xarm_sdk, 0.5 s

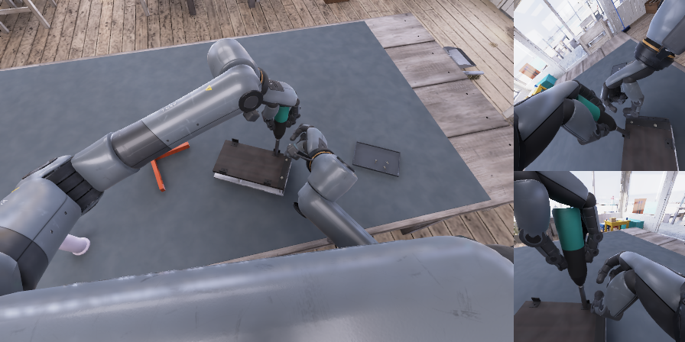R 466 -148 134, 42 46 -78, 79 -61 7, 4, tips 17 31 108, 25 61 109, 6 43 75, -13 40 67. L 490 -115 204, -1 -2 -100, -26 97 -2, 25, tips 16 -27 123, 25 -67 124, 6 -69 124, -14 -61 121. Base. Camera 111 -8 691, 45 -6 -89, -12 -99 0
right.set_servo_cartesian([466.5, -147.6, 134.2, 174.9, -38.1, 55.5])
right.set_gripper_position(39)
right.move_thumb(17.3, 31.3, 108.1)
right.move_index(25.2, 61.0, 109.2)
right.move_middle(5.6, 43.4, 75.2)
right.move_ring(-13.1, 40.3, 66.7)
left.set_servo_cartesian([490.1, -115.4, 203.7, -179.0, -0.6, -165.2])
left.set_gripper_position(220)
left.move_thumb(16.2, -26.8, 123.2)
left.move_index(25.4, -67.4, 124.4)
left.move_middle(5.6, -68.9, 124.3)
left.move_ring(-13.9, -61.4, 121.3)
base.move(0.0, 0.0, 0.0)

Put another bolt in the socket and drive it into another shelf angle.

right.set_servo_cartesian([457.9, -146.7, 101.0, 156.3, -11.9, 50.4])
right.set_gripper_position(8)
right.move_thumb(17.1, 32.5, 107.0)
right.move_index(25.4, 60.2, 109.1)
right.move_middle(5.6, 43.5, 74.8)
right.move_ring(-13.2, 40.3, 66.5)
left.set_servo_cartesian([489.6, -113.7, 194.7, -179.6, -0.9, -165.2])
left.set_gripper_position(86)
left.move_thumb(23.0, -64.8, 107.2)
left.move_index(23.4, -42.9, 115.0)
left.move_middle(4.6, -53.2, 118.5)
left.move_ring(-13.9, -61.3, 121.3)
base.move(0.0, -0.1, 0.0)
